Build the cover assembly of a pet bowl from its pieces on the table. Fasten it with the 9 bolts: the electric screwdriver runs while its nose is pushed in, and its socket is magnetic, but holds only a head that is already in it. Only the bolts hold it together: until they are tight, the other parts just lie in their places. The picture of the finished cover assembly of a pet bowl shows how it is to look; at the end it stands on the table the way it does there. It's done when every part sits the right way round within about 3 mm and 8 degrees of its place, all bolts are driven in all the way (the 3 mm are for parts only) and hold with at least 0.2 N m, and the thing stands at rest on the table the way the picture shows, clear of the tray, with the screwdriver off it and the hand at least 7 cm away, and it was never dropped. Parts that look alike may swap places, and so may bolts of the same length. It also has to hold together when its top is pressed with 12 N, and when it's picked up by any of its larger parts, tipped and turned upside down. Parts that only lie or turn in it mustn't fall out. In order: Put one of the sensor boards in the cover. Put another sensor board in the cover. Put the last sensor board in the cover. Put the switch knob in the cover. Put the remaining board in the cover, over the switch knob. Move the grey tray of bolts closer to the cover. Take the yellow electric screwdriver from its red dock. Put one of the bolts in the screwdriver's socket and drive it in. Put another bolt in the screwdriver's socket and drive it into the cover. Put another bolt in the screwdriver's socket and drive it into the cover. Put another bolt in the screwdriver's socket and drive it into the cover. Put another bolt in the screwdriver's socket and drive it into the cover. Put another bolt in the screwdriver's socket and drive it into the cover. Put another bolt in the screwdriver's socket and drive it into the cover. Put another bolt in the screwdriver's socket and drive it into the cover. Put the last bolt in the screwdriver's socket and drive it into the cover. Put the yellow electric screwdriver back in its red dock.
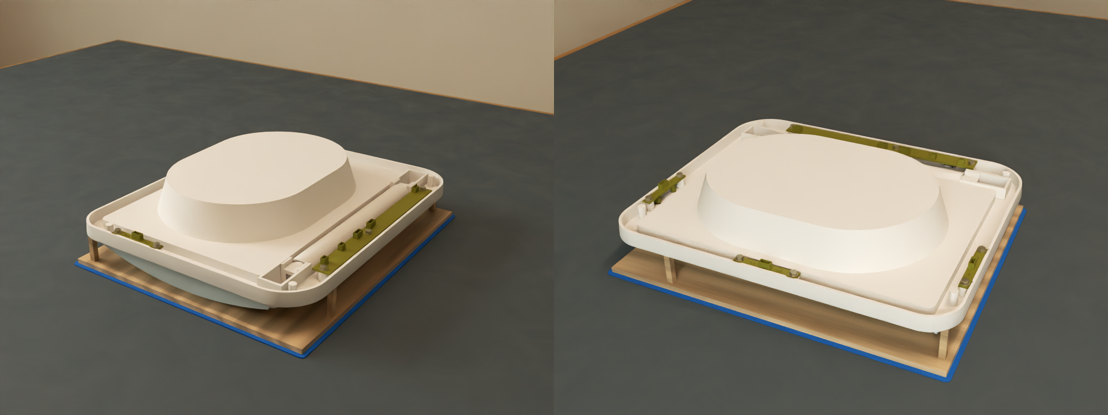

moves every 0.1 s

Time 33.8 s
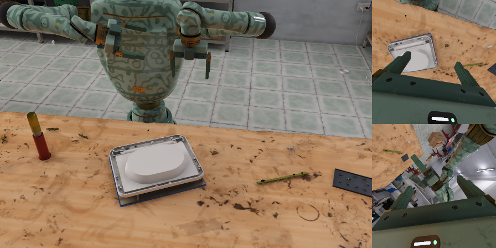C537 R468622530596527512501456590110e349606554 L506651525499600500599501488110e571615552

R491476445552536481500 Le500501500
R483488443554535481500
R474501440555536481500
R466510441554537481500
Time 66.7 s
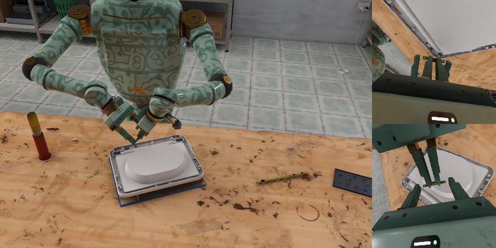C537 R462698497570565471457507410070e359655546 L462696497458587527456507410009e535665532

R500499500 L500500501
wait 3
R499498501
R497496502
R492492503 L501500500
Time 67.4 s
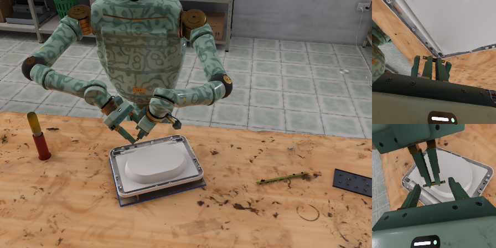C537 R461697498570565471457507410070e358655546 L462696497458586527456507410009e535666532

R488488505 L503500499
R480486508502501502500 L510500498500497498500
R473485511504503505500 L518499496500494496500
R464486513507506509500 L529496493500490492500
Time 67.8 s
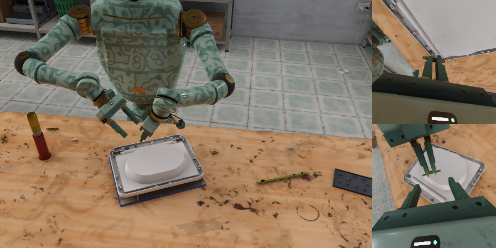C537 R453691501567568471454508411070e351650549 L466696496459588525461508408009e538665533

R456487514509508512500 L539492491499486489500
R451490515511509514500 L545490491498484487500
R449492516512510515500 L548491492498482486500
R448495516512511516500 L547496492498481486500
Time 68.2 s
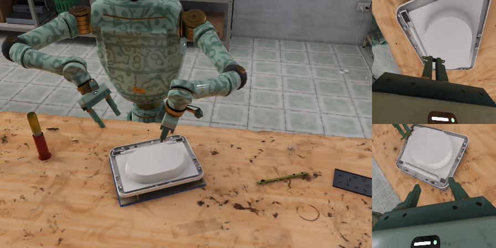C537 R432687507549584475441510420070e341637554 L485693492471595515486511402009e549657535

R447497516512511516500 L546504492498481486500
R446498516513511517500e488471512 L543514493497481486500
R447498516514511518500 L540523495497482486500
R450497516514512518500 L533531497497484488500
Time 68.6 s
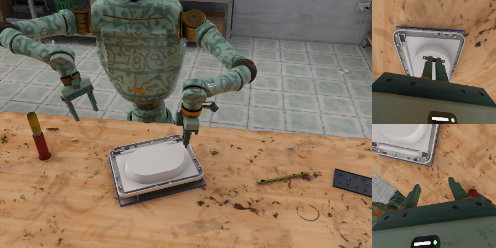C537 R412686513526595483428508431070e335625560 L502697489487599506513508401009e558654540

R455497514513512517500 L525535499497487490500
R466498511511509514500 L517533500497492493500
R478498507508506510500 L510527499498495496500e498515506
R490499503504503506500 L504517499
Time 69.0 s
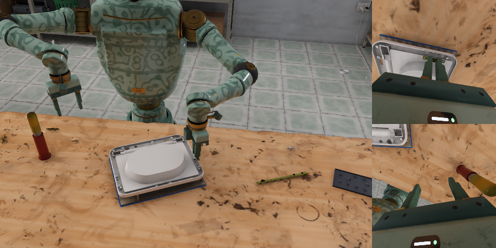C537 R394685518503600498417501445070e335619562 L512713488500600501531501405009e559660544

R497500501 L501509500
hold
hold
hold
hold
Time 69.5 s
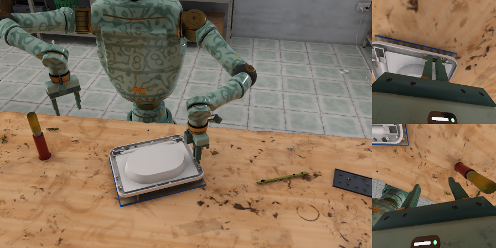C537 R393685518500600499416500445070e335618561 L513715488500600500532500405009e559661544

hold
hold
hold
L500500501
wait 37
L499500500
L499501500500500499500
L499502500
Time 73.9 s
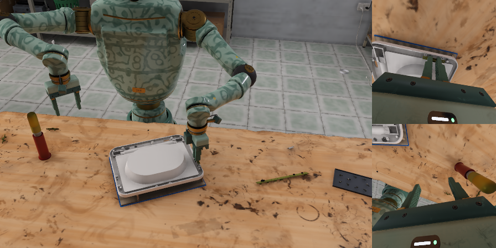C537 R393685518500600499416500445070e335618561 L512716488501600501532500405009e558661544

L500504500
L500505501
L499505501
L499504500
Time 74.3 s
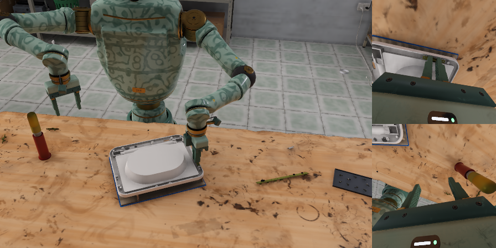C537 R393685518500600499416500445070e335618561 L512718488501600501532500405009e558662544

L500502500
L501501501
L501501501
hold
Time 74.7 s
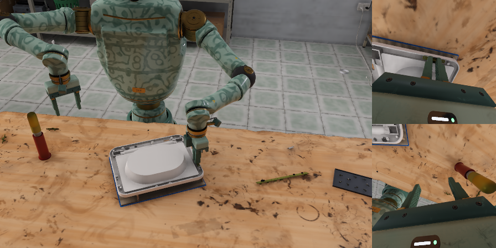C537 R393685518500600499416500445070e335618561 L512719488501600500532500405009e558663544

L500500500
L500501500
hold
hold
L500500501
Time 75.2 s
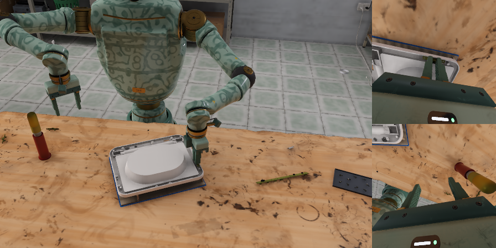C537 R393685518500600499416500445070e335618561 L512719488501600500532500405009e558663544

L500501501
hold
hold
hold
hold
hold
hold
hold
hold
hold
hold
hold
hold
hold
hold
hold
L501500500
hold
hold
L500500501
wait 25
L500500501500500500507
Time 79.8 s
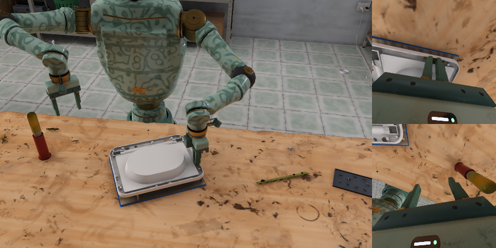C537 R393685518500600499416500445070e335618561 L513719488501600500532500405009e558663544

hold
hold
L500499500
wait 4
L500499501
L500498501
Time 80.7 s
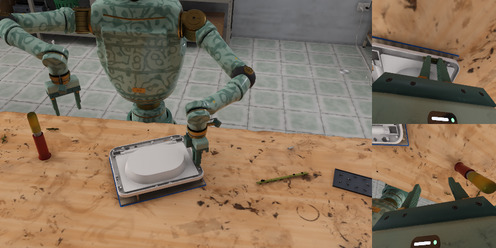C537 R393685518500600499416500445070e335618561 L513719488501600501532500405016e558663544

L500496500
L501491500
L501487500
L500487500
